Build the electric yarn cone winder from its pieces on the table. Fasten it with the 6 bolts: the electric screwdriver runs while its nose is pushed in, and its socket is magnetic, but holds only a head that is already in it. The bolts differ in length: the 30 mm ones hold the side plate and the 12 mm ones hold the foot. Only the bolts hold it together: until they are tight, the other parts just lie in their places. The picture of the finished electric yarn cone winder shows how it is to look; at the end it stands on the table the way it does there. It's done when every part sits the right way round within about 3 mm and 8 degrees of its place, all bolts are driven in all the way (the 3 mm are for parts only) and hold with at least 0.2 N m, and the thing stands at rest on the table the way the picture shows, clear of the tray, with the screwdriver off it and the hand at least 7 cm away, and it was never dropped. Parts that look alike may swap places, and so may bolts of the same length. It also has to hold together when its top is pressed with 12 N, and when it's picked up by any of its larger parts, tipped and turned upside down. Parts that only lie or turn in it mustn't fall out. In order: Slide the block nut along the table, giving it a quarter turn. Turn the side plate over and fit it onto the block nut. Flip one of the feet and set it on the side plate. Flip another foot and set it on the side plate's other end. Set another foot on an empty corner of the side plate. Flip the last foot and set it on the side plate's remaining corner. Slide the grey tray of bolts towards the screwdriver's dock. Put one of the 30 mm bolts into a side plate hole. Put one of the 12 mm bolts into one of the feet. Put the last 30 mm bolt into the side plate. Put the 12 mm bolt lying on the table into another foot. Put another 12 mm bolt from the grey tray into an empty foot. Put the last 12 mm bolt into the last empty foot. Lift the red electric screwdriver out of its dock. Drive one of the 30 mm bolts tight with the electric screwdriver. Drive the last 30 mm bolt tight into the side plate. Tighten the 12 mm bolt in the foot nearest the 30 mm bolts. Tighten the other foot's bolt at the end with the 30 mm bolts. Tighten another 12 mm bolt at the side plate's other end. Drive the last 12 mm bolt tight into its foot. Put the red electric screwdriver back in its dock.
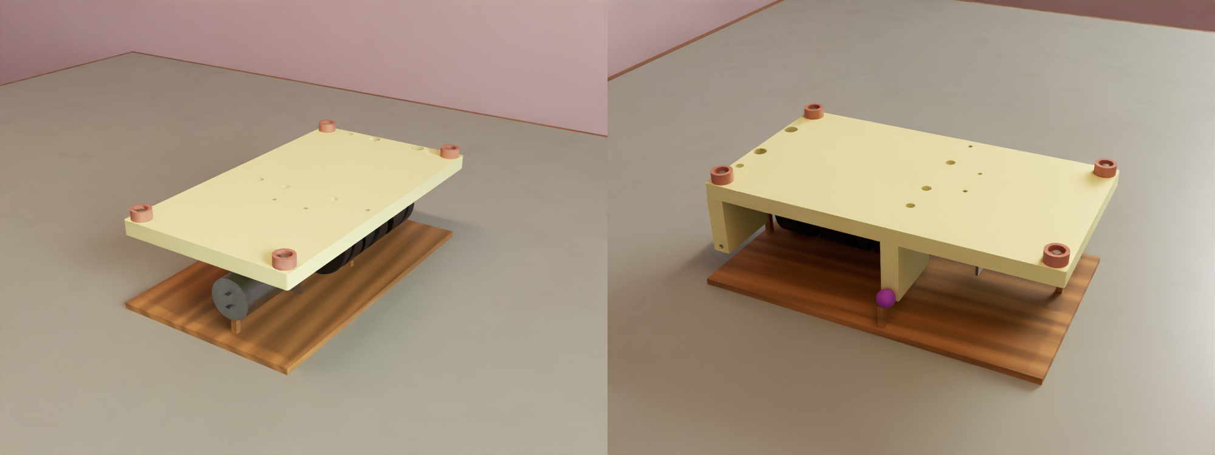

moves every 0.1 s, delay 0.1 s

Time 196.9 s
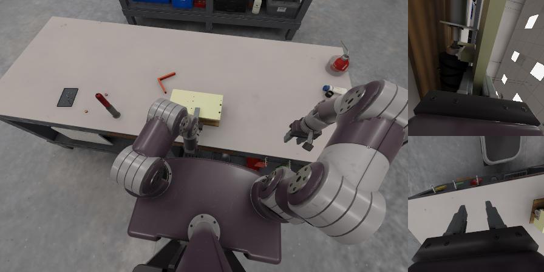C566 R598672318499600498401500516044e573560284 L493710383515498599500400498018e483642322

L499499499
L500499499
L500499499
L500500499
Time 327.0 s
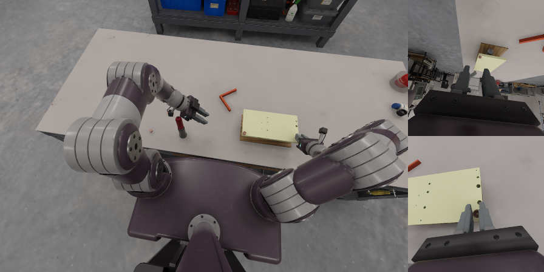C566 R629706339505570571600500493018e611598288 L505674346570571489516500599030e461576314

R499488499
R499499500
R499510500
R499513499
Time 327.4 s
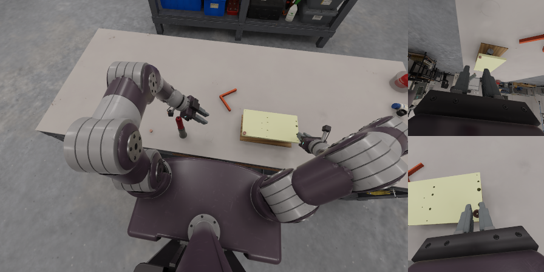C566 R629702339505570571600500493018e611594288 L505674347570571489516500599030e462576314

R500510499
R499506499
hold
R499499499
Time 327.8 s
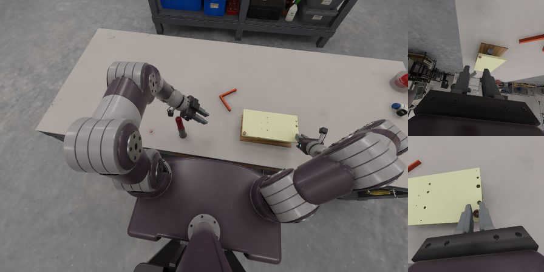C566 R629707339504570571600501493018e611599288 L505674346570571489516500599030e461576314

hold
hold
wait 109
R499495499
R499487499
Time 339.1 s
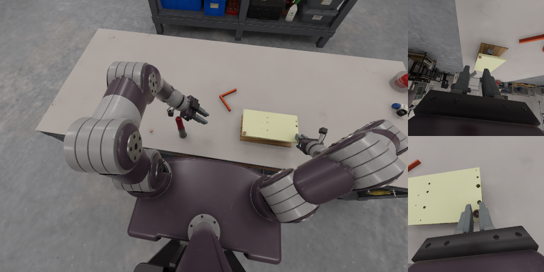C566 R629706339504570571600500493018e611599288 L505674347570571489516500599030e462576314

R499483499
R499486499
R499495500
R499506500
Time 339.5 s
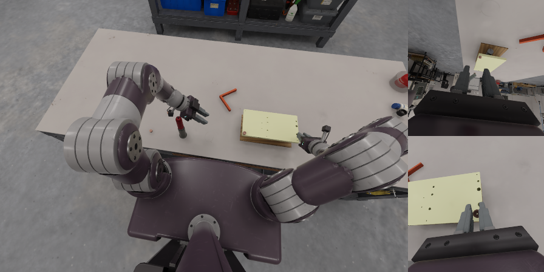C566 R629701339505570571600500493018e611594288 L505674347570571489516500599030e462576314

R499512500
R500512499500500499500
R499508498
hold
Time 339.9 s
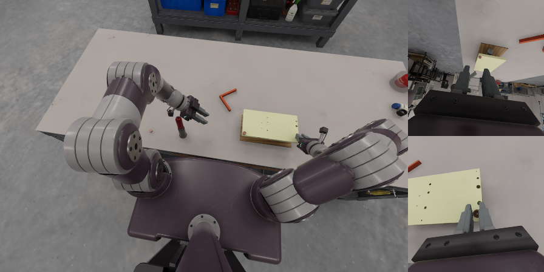C566 R629706339505570571600500494018e611598288 L505674347570571489516500599030e461576314

hold
hold
hold
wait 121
R499501499
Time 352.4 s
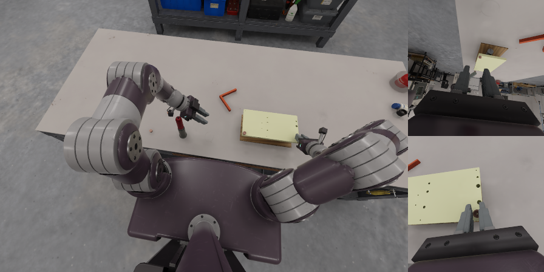C566 R629706339505570571600500493018e611599288 L505674347570571489516500599030e462576314

R500502498
R500502497
R501502496
R500502497
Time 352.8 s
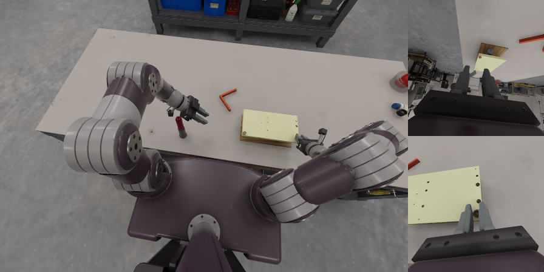C566 R629708338505570571600500493018e612600288 L505674347570571489516500599030e462576314

R500502498
hold
R499501499
R499501499
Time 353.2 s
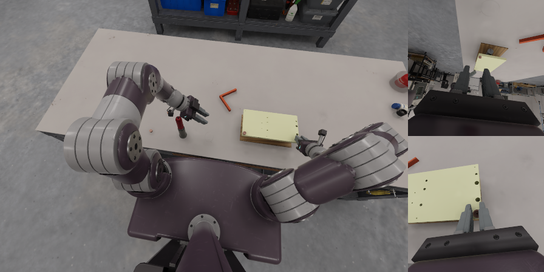C566 R629709338505570571600500493018e612601288 L505674347570571489516500599030e462576314

hold
hold
hold
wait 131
R499499500500500500515
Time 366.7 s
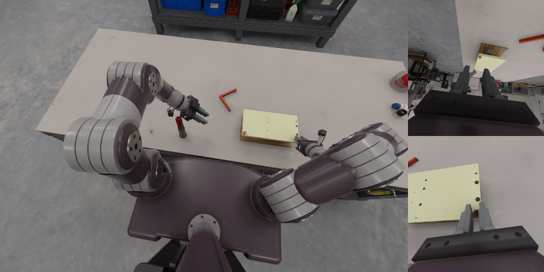C566 R629709338505570571600500493018e612602288 L505674347570571489516500599030e462576314

R499499500500500500511
hold
hold
R499496499 L497499501498497500500
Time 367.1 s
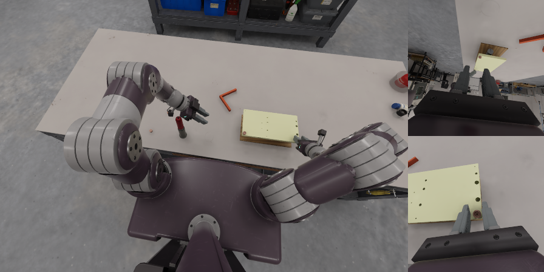C566 R629709338505570571600500493029e612602288 L505674347570571489516500599030e462576314

R499492499 L493498504494491502500e498494506
R499487499 L487496509488481503500
R500482499 L481495515482471504500
R499482499 L477495517477464504500
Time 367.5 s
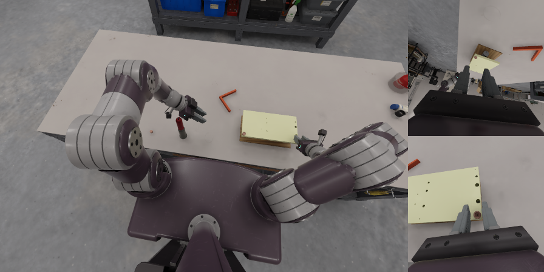C566 R629708338505570571600500493029e612601288 L501675349570572493496513599030e460576316

R499484500 L476492519475460504500
R499490500 L476493520475459502504
R499495499 L476497520475459500500
L476502520476459499500
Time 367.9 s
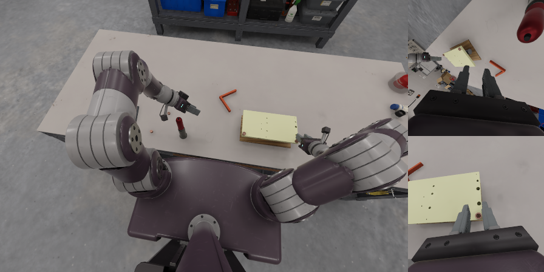C566 R629703338505570571600500493029e611595287 L492673358567574506444545570034e456572317

L476507520477459498500
L475511519477459496500
L475514519478458494500
L475516519478458493500
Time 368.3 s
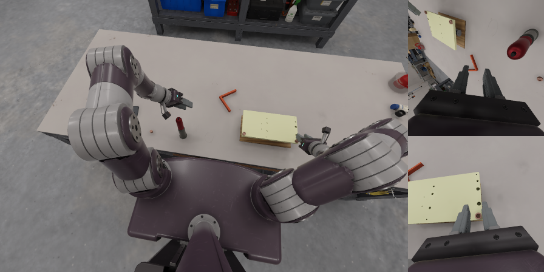C566 R629702338505570571600500493029e611595287 L482676367562576518422562508034e451572321

L475517519479458492503
L475518519480458491500
L475518519481458489496
L475520519481458487497
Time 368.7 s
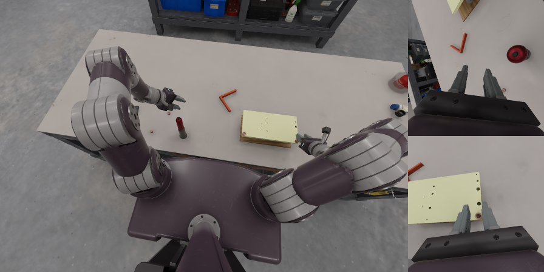C566 R629702338505570571600500493029e611595287 L471684375557576531445563445037e446577326

L474523519482458486500
L474528520483458485500
L475532520484458484500
L475536520484459482500
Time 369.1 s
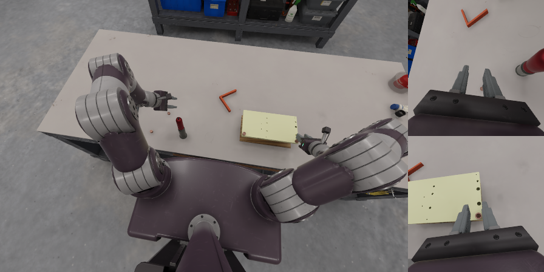C566 R629702338505570571600500493029e611595287 L461695384550575543503548412034e441586331

L475541520485459481504
L475543519487459480500
L475543518488460479500
L478540515490467482500e490544507
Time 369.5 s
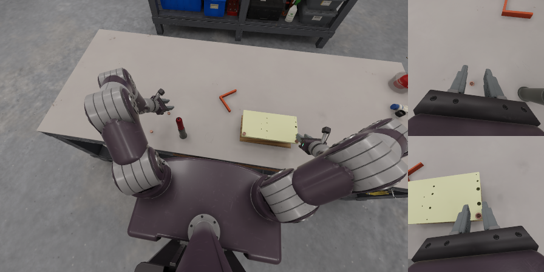C566 R629702337505570571600500493029e611595287 L449715393542572555569513429038e434609337

L485536510494477487500
L492529505497486493500
L497520503500494498503
L500513500
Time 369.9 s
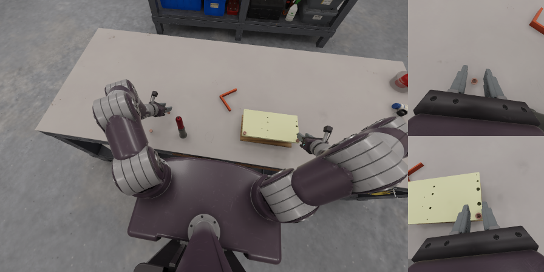C566 R629700337505570571600500493029e611593286 L445725396539571559584498446040e432618338

L500505499501500501494
hold
hold
hold
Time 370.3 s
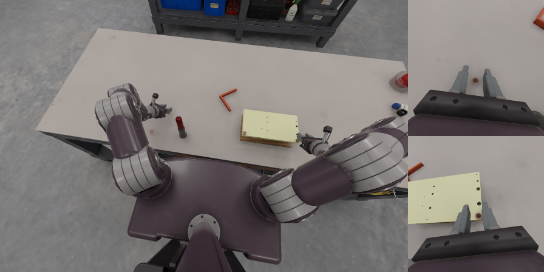C566 R629700337505570571600500493029e611593287 L445727397538571560585500447035e432622338

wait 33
L500502499
L500506498
L500509496
L500511495
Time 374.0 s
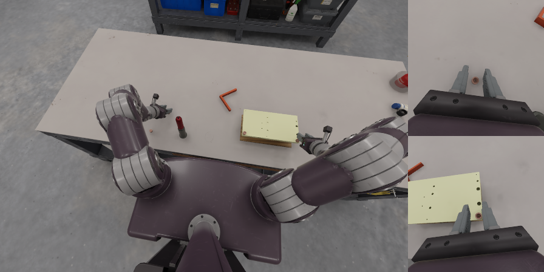C566 R629700337505570571600500493029e611593287 L445729396538571560584500446035e432623337

L500511496
L500509497
hold
L499501498500500500465
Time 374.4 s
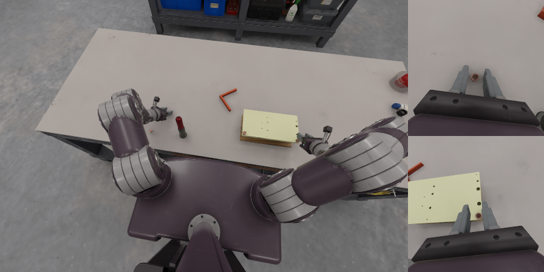C566 R629700337505570571600500493029e611593287 L446733395538571560584500447035e433628336

L499499499
hold
hold
hold
L500493499
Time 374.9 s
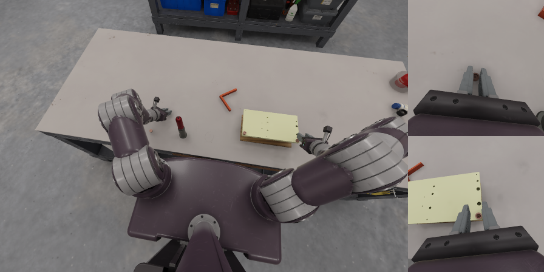C566 R629700337505570571600500493029e611593287 L445733395538571560584500446018e432628336

L500486499
L504474499500501500500
L510464498499502500500
L523458497499505500500
